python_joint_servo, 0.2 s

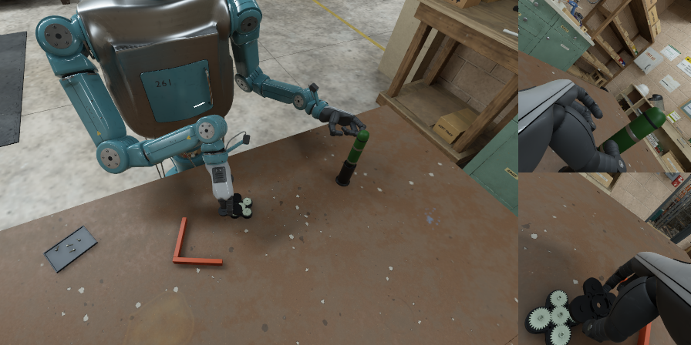R joints 48 0 -58 98 -3 -106 77, 498 15 72, 3 8 -100, 94 -35 0, 30, tips 15 16 124, 15 76 125, 7 45 62. L joints -11 9 28 121 28 -19 83, 477 424 156, 93 -36 -2, -36 -93 7, 24, tips 16 -20 106, 16 -74 107, 7 -44 74. Torso joints 255. Base. Camera 893 -102 744, -54 28 -79, 43 90 3
right.servo_j([0.834, 0.001, -1.013, 1.718, -0.057, -1.850, 1.338])
right.gripper.move(0.030)
right.move_thumb(0.015, 0.016, 0.124)
right.move_index(0.015, 0.076, 0.125)
right.move_middle(0.007, 0.045, 0.062)
left.servo_j([-0.195, 0.151, 0.480, 2.113, 0.484, -0.328, 1.443])
left.gripper.move(0.024)
left.move_thumb(0.016, -0.020, 0.106)
left.move_index(0.016, -0.074, 0.107)
left.move_middle(0.007, -0.044, 0.074)
torso.move(0.255)
base.move(0.000, 0.000, 0.000)

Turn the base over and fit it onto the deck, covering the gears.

right.servo_j([0.889, -0.059, -1.062, 1.604, -0.053, -1.920, 1.399])
right.gripper.move(0.015)
right.move_thumb(0.016, 0.025, 0.123)
right.move_index(0.016, 0.068, 0.124)
right.move_middle(0.007, 0.045, 0.063)
left.servo_j([-0.187, 0.145, 0.480, 2.116, 0.477, -0.340, 1.442])
left.move_index(0.016, -0.075, 0.107)
